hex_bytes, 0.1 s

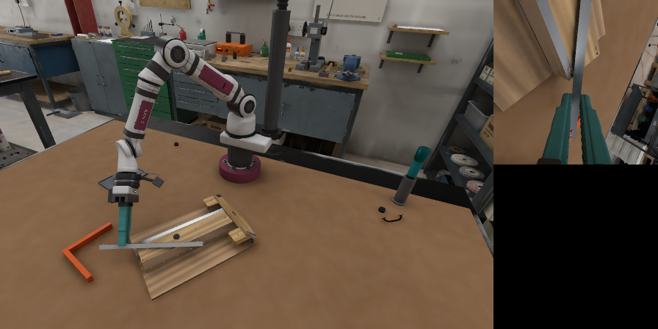R -296 534 433, 5 73 -68, 5 -69 -73, 10. Camera 599, 2 55 83, 100 -4 0

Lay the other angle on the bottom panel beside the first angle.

80985F7A98668177B4E92
